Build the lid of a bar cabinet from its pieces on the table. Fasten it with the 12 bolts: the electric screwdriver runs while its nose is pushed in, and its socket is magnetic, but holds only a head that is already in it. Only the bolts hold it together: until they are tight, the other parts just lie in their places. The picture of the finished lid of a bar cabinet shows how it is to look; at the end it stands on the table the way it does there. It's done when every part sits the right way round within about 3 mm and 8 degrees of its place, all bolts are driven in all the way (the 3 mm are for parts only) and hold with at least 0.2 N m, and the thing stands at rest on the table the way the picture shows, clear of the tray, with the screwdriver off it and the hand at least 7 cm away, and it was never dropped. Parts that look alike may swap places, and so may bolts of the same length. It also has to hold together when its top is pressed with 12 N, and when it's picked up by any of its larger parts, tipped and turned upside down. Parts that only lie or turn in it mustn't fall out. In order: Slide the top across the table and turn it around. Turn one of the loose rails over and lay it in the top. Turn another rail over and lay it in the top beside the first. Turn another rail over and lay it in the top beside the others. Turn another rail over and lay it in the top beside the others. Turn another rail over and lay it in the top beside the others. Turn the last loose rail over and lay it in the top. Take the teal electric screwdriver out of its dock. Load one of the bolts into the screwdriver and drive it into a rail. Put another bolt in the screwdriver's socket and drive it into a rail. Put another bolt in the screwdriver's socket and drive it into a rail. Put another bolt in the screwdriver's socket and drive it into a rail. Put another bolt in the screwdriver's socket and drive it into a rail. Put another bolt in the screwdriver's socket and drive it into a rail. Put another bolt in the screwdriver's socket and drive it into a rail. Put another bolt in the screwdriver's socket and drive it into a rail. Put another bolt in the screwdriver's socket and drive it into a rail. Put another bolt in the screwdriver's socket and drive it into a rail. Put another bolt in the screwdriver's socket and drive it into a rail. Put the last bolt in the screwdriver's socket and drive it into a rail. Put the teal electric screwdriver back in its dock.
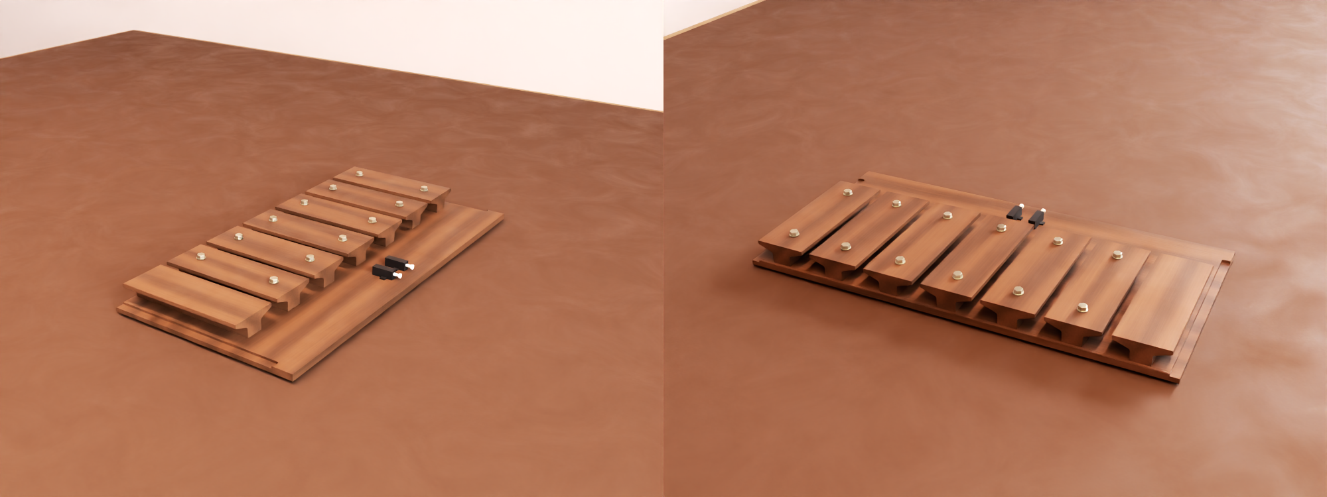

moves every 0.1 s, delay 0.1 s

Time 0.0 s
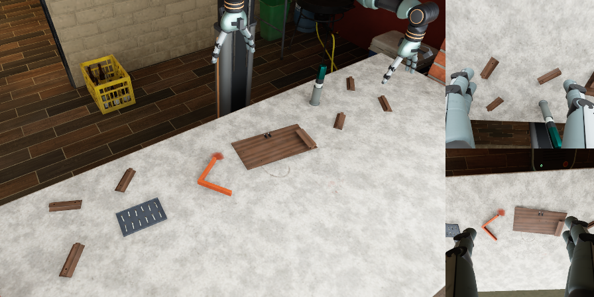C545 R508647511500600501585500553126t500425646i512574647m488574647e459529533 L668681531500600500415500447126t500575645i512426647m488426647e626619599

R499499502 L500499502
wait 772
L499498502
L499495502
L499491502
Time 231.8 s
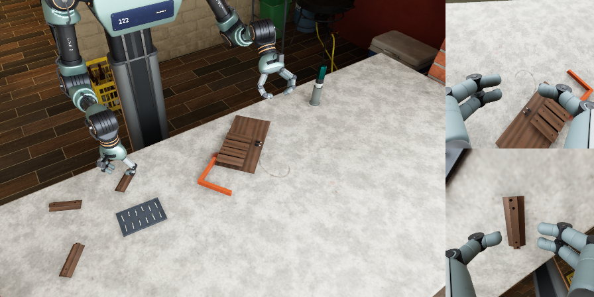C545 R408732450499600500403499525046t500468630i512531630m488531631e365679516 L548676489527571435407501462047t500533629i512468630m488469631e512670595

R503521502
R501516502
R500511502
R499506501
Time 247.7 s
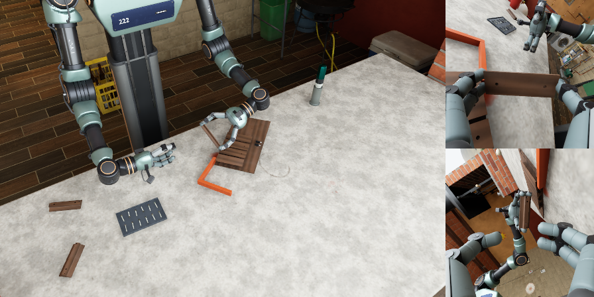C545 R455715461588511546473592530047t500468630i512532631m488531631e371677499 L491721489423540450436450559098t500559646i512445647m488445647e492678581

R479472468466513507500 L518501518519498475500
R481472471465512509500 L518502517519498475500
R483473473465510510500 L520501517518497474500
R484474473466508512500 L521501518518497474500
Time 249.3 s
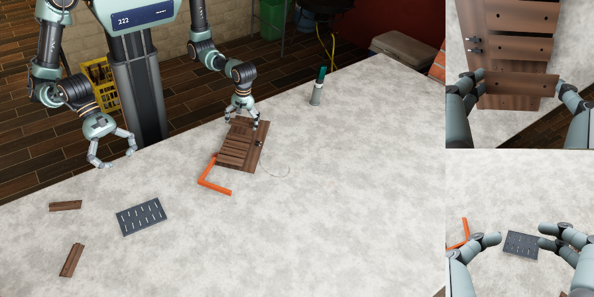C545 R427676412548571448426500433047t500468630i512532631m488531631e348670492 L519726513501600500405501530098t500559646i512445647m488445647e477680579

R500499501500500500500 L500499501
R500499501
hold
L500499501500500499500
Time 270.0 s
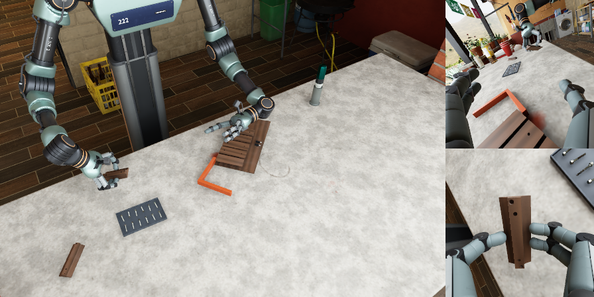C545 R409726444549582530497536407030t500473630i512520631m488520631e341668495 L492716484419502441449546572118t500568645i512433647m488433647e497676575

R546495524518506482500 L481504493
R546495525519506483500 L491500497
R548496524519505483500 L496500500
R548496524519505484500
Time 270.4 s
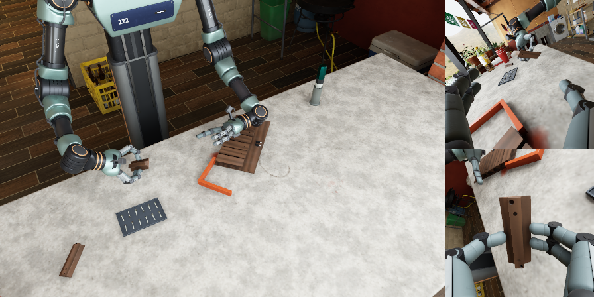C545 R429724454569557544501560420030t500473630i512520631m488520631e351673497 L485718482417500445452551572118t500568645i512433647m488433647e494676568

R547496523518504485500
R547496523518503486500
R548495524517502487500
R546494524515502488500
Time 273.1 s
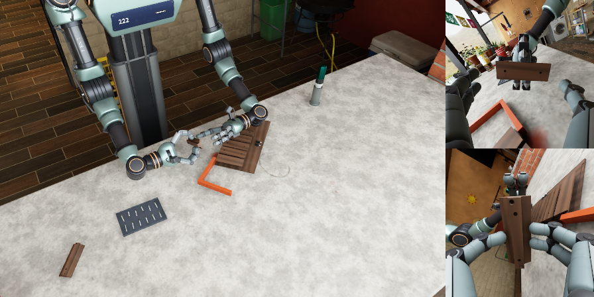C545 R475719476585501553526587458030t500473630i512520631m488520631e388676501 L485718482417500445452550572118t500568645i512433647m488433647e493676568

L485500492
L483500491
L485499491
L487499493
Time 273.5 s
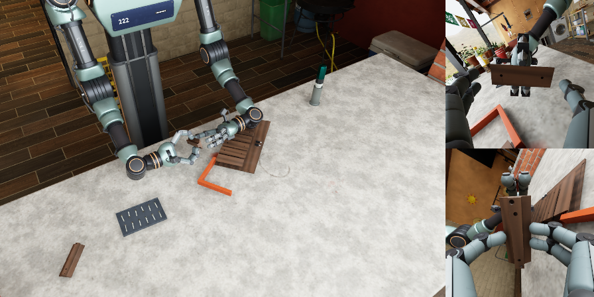C545 R475719476585501553526587458030t500473630i512520631m488520631e388676501 L478719478417499445452550572118t500568645i512433647m488433647e489677566

L491499496
Rm500493497 L493499498
hold
hold
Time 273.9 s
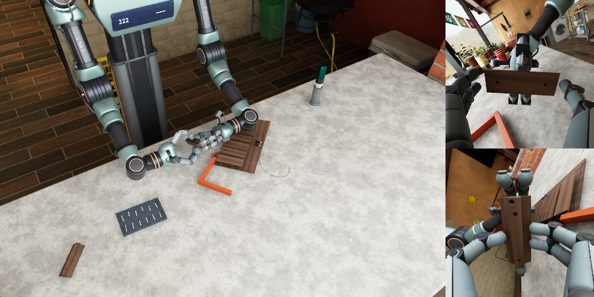C545 R475719476585501553526587458030t500473630i512520631m488520631e388676501 L475719476417499445452550572118t500568645i512433647m488433647e487677565

hold
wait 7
Rt500511494
Lt500495500i500503500m500503500
Lt500494500i500505500m500505500
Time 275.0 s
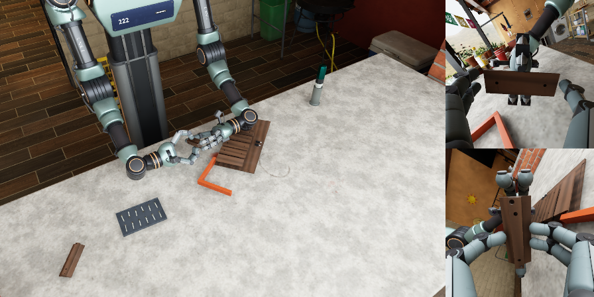C545 R475719476585501553526587458030t500474630i512520631m488521631e388676501 L475719476417499445452550572118t500568645i512433647m488433647e487677565

Lm500505500
Rt500510495 Lt500497500i500505500m500505500
Lt500498500i500505500m500505500
Lt500498500m500505500
Lt500497500i500505500m500505500
Lt500500501i500505500m500505500
Lt500502500i500505500m500505500
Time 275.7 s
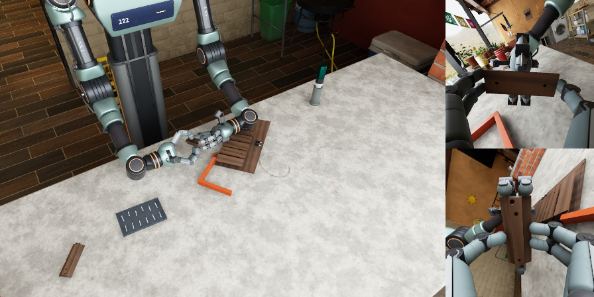C545 R475719476584501553526587458030t500474630i512521631m488521631e388676501 L475719476417499445452550572101t500562646i512444646m488444646e487677565

Lt500498500i500501500m500501500
Lt500495501m500501501
Lt500493501i500502501m500503501
hold
Li500504500
Lt500496500i500504500
hold
Rt500509495i500493497m500493497 Lm500505500
Rt500504498i500497499m500497499 Lt500491501i500507501m500507500
Rt500499500i500501500m500501500 Lt500487502i500510501m500510501
Rt500498500i500502500m500502500 Li500510501m500510501
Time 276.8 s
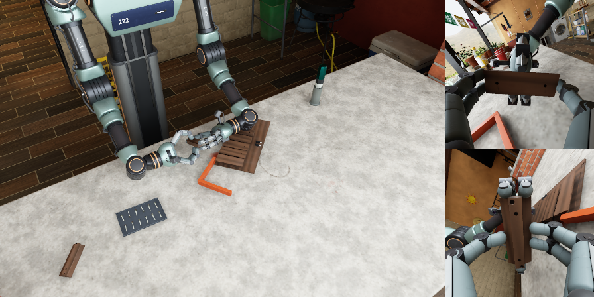C545 R475719476585501553526587458030t500474630i512521631m488521631e388676501 L475719476417499445452550572098t500560645i512444647m488444647e487677565

Rt500496500i500504500m500504500 Lt500486501i500510501m500511501
Rt500495500i500505500m500505500
Rt500493500i500510500m500510500
Rt500496500i500508499 Lt500487501i500511501
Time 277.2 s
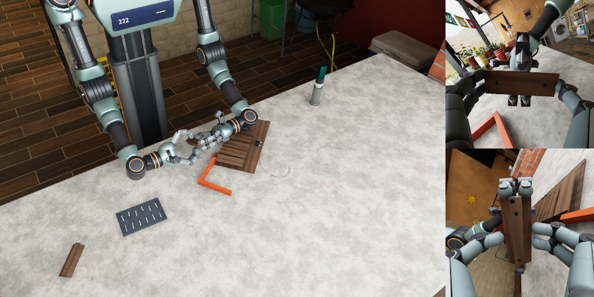C545 R475719476585501553526587458038t500470630i512525631m488525631e388676501 L475719476417499445452550572098t500559646i512444647m488444647e487677565

Rt500498500m500506499
Rm500502499
Rt500501500
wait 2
R497499499
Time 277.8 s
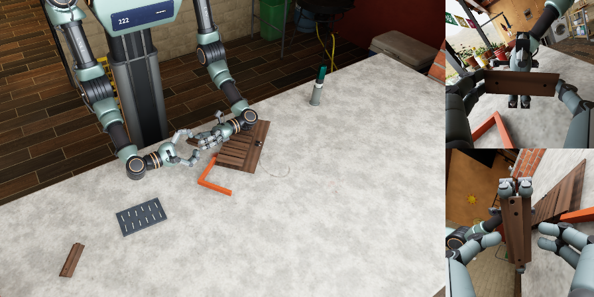C545 R475719476585501553526587458047t500467630i512532631m488531631e388676501 L475719476417499445452550572098t500559646i512445647m488445647e487677565

R494499497
R490499494
R487500492
R490500494
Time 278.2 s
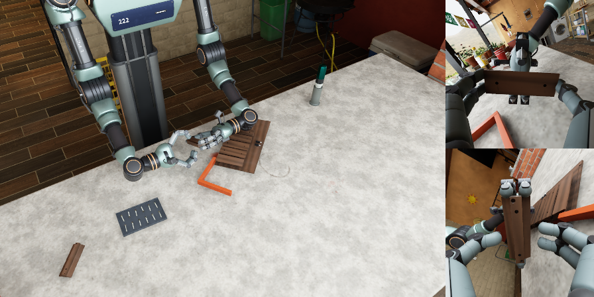C545 R472719474585501553526587458047t500467630i512532631m488531631e387676500 L475719476417499445452550572098t500559646i512445647m488445647e487677565

R495499498
hold
hold
hold
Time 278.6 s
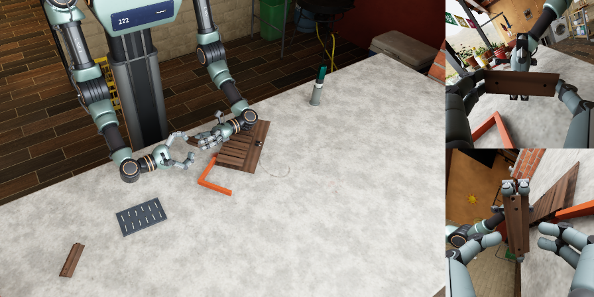C545 R470719473585501553526587458047t500467630i512532631m488531631e386676499 L475719476417499445452550572098t500559646i512445647m488445647e487677565

hold
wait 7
R498499499 L501499501
R491498495 L504499504
R486497491 L509499508501500500500
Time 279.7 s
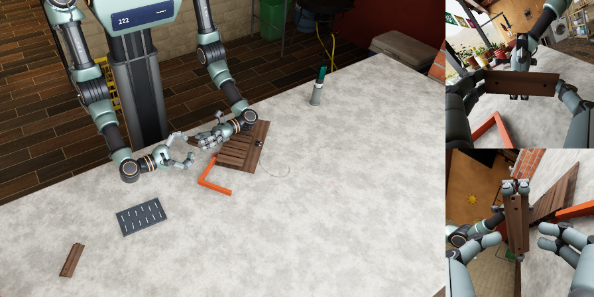C545 R469719472585501553526587458047t500467630i512532631m488531631e385676498 L476719477417499445452550572098t500559646i512445647m488445647e488677565

R486498492 L516500513504500499500
R487498492499501500500 L522500518510500497500
R482496488498502501500 L528501524519499493500
R476492481496504503500 L529501528526497490500
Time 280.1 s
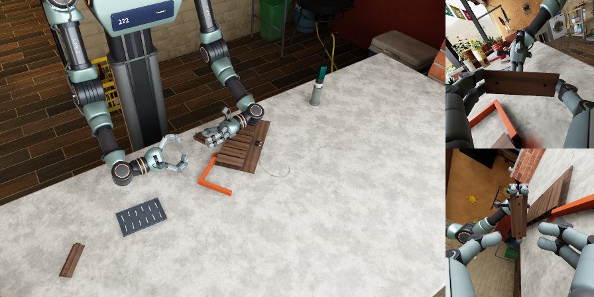C545 R464719468585501553525586457047t500467630i512532631m488531631e382676497 L483719482417507445453544577098t500559646i512445647m488445647e490677570

R472485472492509506500 L526500528530495488500
R473479467488513509500 L522500524530493488500
R475473466485516512500 L519500522529491488500
R479470466483518514500 L519500521529490488500
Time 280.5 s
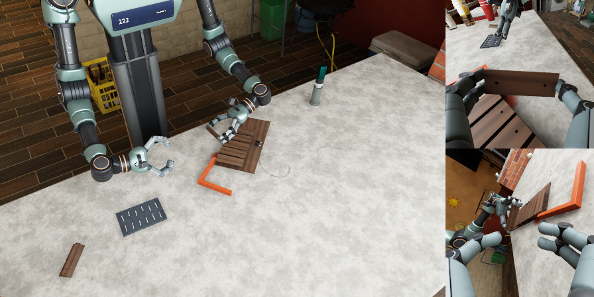C545 R453713456590517540510582443047t500467630i512532631m488531631e369677499 L494721493425543450452517586097t500559646i512445647m488445647e493678585

R481468467482519515500 L519501521528488488500
R480467466480520516500 L520502521528486486500
R480468469480519518500 L519503522528485485500
R480469471480519519500 L518503521527483484500
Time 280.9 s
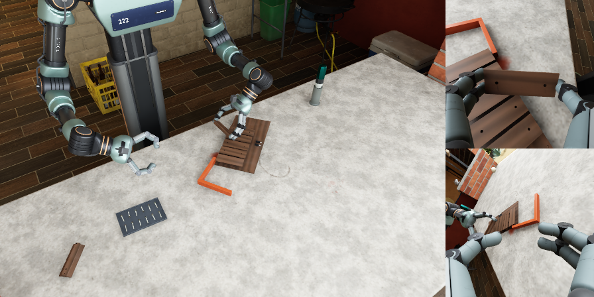C545 R443699439588548502470558424047t500467630i512532631m488532631e346673503 L504723503448577464436492576097t500559646i512445647m488445647e493677592

R480468469480518519500 L519503521525482483500
R480467467481517519500 L519503521523481482500
R480467465482517520500 L521503523521480481500
R479469464483516520500 L522504525520480481500
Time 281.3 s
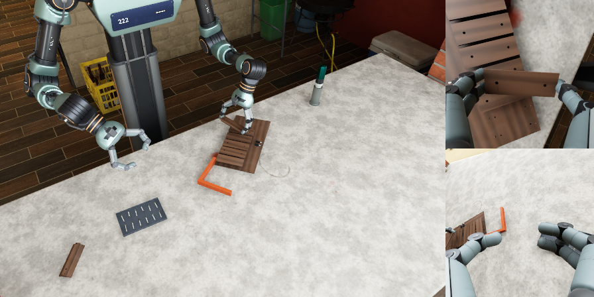C545 R436688427571564471443529423047t500467630i512532631m488532631e341670500 L511724511474595481417488555097t500559646i512445647m488445647e489678591

R482474469487513516500 L522504525516483483500
R485477475491510512500 L521504523512486485500
R490483483495506508500 L516503518508491490500
R493488489497503505500 L509502512505495494500
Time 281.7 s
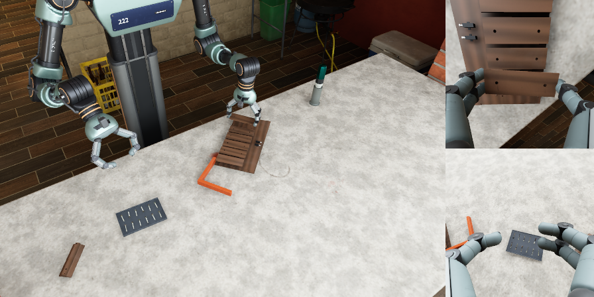C545 R428678414550570449427503432047t500467630i512532631m488532631e347671494 L521726521499600497405500533097t500559646i512445647m488445647e483679590

L504501506502498497500
hold
hold
R500499501
hold
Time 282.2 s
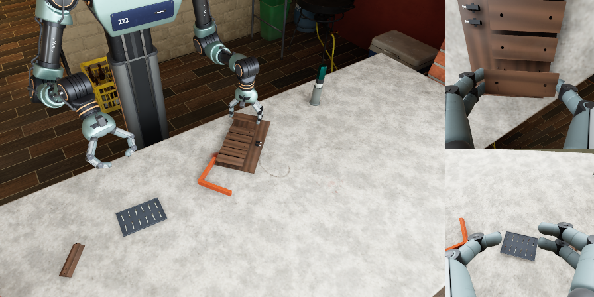C545 R427676412547571448426500433047t500467630i512532631m488532631e349670492 L523727523503600500405502530097t500559646i512445647m488445647e483679591

hold
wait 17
L499501501499500501500
L499503501497500501500
L499508502493500502500
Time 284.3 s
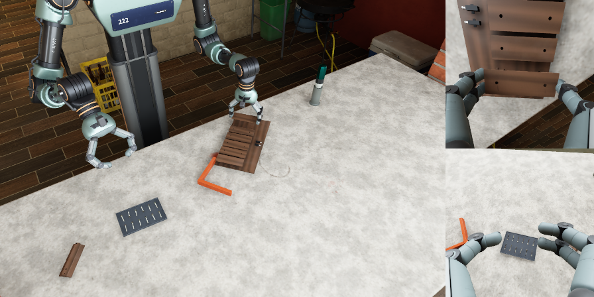C545 R427676412548571448426500433047t500467630i512532631m488532631e349670492 L523727523502600499405502530097t500559646i512445647m488445647e483679592

L500512503490500504500
L500515503492499504500
L501514502495499502500
L500510501
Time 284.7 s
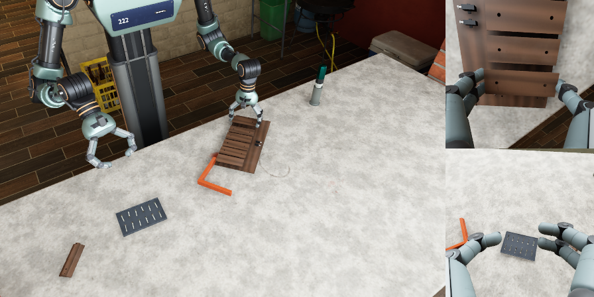C545 R427676412547571448426500433047t500467630i512532631m488532631e349670492 L523733523497599488404501529097t500559646i512445647m488445647e486677599

L500506501
hold
hold
hold
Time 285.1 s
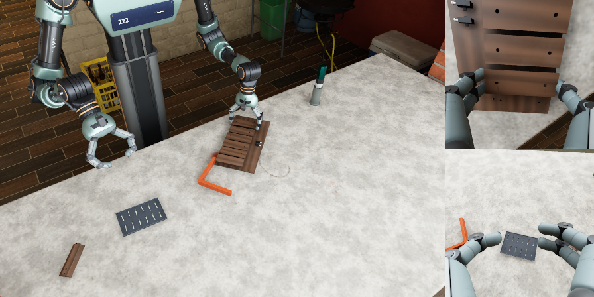C545 R427676412548571448426500433047t500467630i512532631m488532631e349670492 L523735523498599488404501529097t500559646i512445647m488445647e486677599

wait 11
L499500500
hold
L499501501501501500500
L499501501
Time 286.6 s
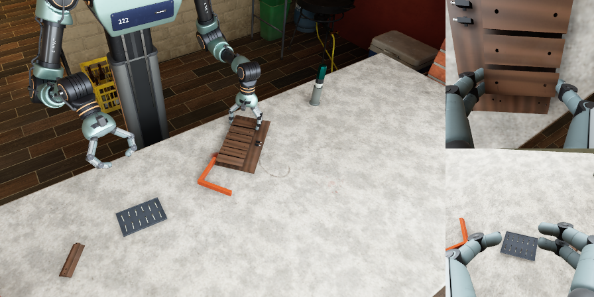C545 R427676412547571448426500433047t500467630i512532631m488532631e349670492 L523735523498599488404501529097t500559646i512445647m488445647e485677599

L499502500
hold
L500502500
hold
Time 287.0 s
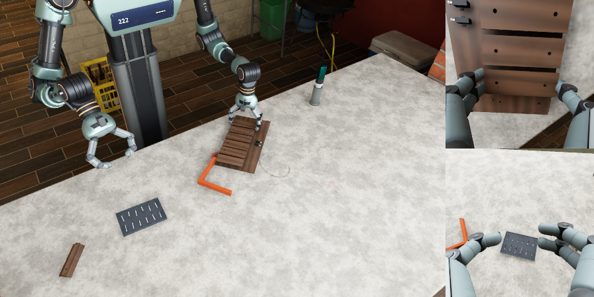C545 R427676412548571448426500433047t500467630i512532631m488532631e349670492 L523736523498599489405501530097t500559646i512445647m488445647e485677598

hold
Lt500488500i500510500m500510500
hold
hold
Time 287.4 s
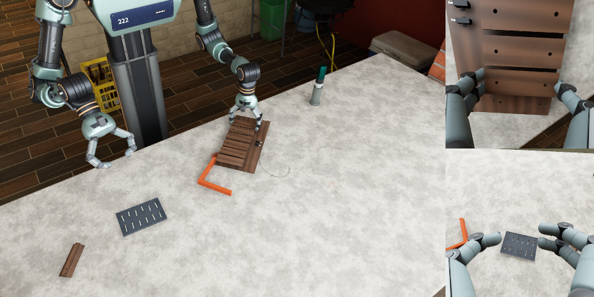C545 R427676412548571448426500433047t500467630i512532631m488532631e349670492 L523736523498599489405502530094t500557646i512446647m488447647e485678598

hold
Lt500487501
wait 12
L500499501499499502500
L499498501498499503500
L500498501498499503500
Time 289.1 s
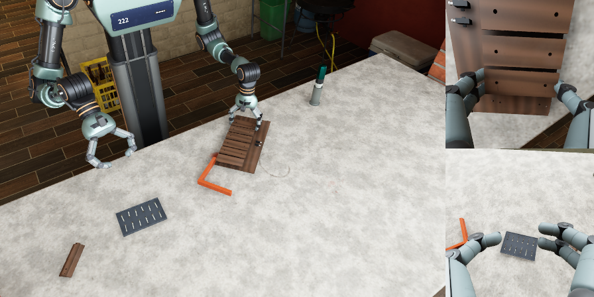C545 R427676412548571448426500433047t500467630i512532631m488532631e349670492 L523736523497599488404501529093t500557645i512446647m488447646e486677599

hold
hold
hold
hold
hold
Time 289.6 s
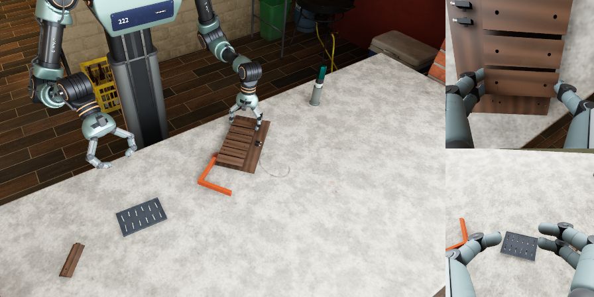C545 R427676412547571448426500433047t500467630i512532631m488532631e349670492 L523735523495599487404499529093t500557645i512446647m488447646e487677600

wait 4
Lm500509501
hold
hold
hold
L499500501
L499501502499500499500
L499502502498500499500
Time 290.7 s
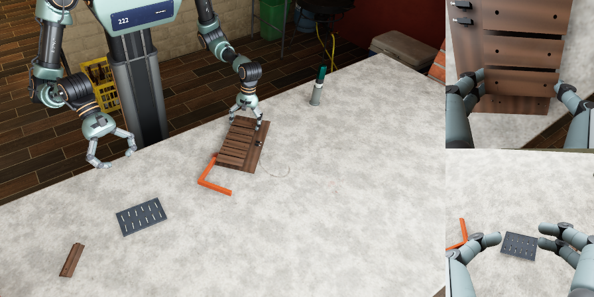C545 R427676412547571448426500433047t500467630i512532631m488532631e349670492 L523735523496599487404500529093t500557645i512446647m488447647e486677600

L500502502
L500502502
L500503501
L499503501
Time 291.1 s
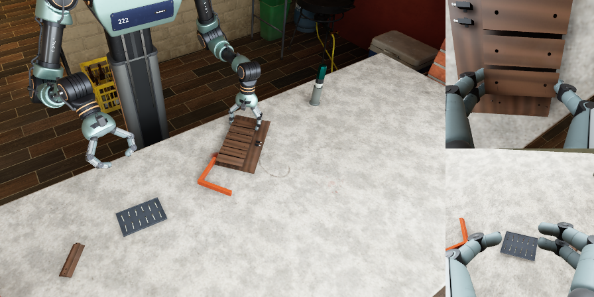C545 R427676412548571448426500433047t500467630i512532631m488532631e349670492 L523736523497599485404502529093t500557645i512446647m488447646e486677601

L499503501t500486500i500511500m500511500
Li500511500
L500503501
Lt500487501
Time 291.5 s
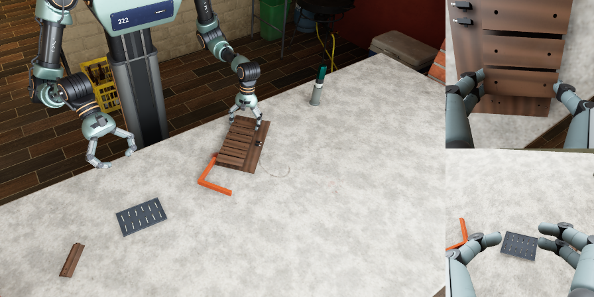C545 R427676412548571448426500433047t500467630i512532631m488532631e349670492 L523736523498599485404502529091t500556645i512447646m488448646e486677601

hold
Lm500510501
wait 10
L500501502498500504500
L500499502494500506500
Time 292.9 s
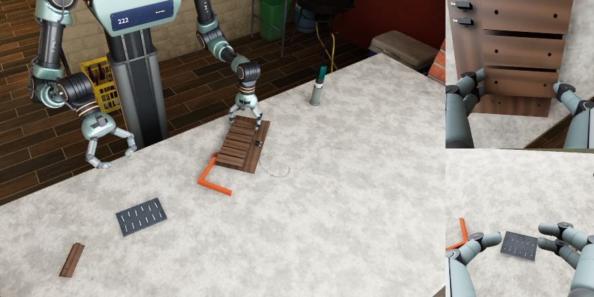C545 R427676412548571448426500433047t500467630i512532631m488532631e349670492 L523736523497599485404502529091t500556645i512448646m488448646e487677602

L500499502495499505500
hold
hold
hold
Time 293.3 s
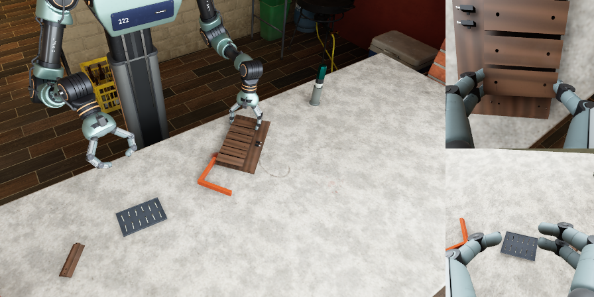C545 R427676412548571448426500433047t500467630i512532631m488532631e349670492 L523735523493598479404499528090t500556645i512447646m488449646e489675605

hold
hold
hold
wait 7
L500501502498500502500
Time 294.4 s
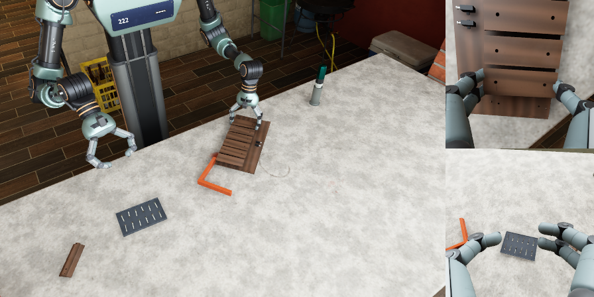C545 R427676412548571448426500433047t500467630i512532631m488532631e349670492 L523735523493598479404499528090t500556645i512447646m488449646e489675605

L500501503496500505500
L500502503495500506500
L500504502t500487500i500514500m500509500
Lt500486500i500515501m500508501
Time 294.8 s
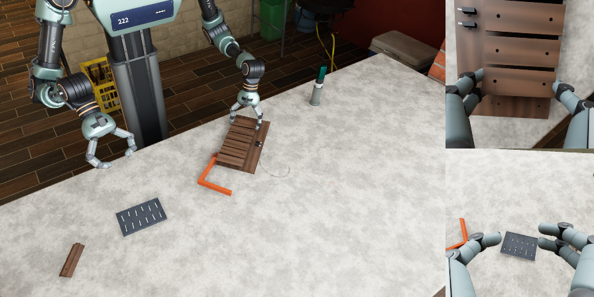C545 R427676412548571448426500433047t500467630i512532631m488532631e349670492 L523735523489596474404497528087t500554646i512445646m488454646e493673608

L499505502m500506501
L498505502i500516501
L498506502501500503500m500506501
Lt500488500i500517500
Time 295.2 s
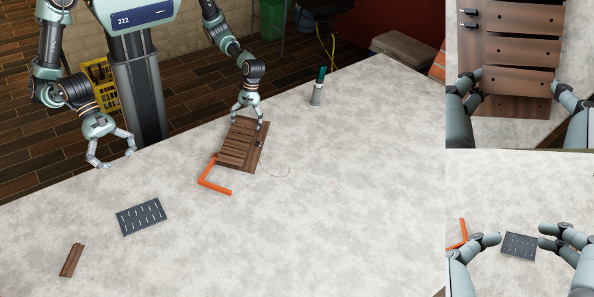C545 R427676412548571448426500433047t500467630i512532631m488532631e349670492 L523735523490596474404498528085t500552646i512444646m488456646e493673608

hold
hold
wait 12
L496504503499498505500
L495502505496495508500
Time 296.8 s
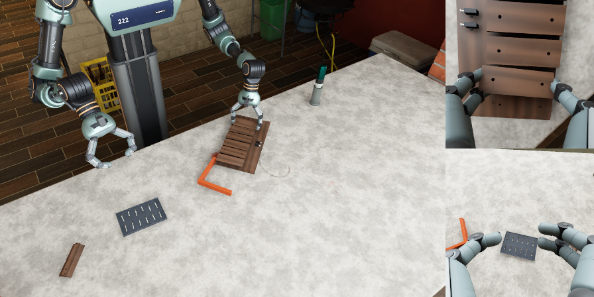C545 R427676412548571448426500433047t500467630i512532631m488532631e349670492 L523735523490596474404497528084t500552646i512444646m488456646e493673608

L495502505495495508500
hold
L496504504500499504500t500489500
hold
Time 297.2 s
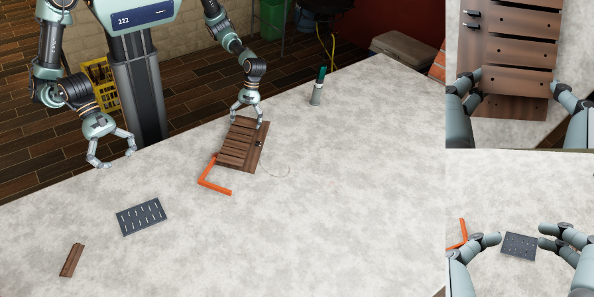C545 R427676412548571448426500433047t500467630i512532631m488532631e349670492 L522734523486594468403494524085t500551646i512444646m488455646e495671613

hold
L498505503501499503500
hold
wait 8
L497506504499499503500
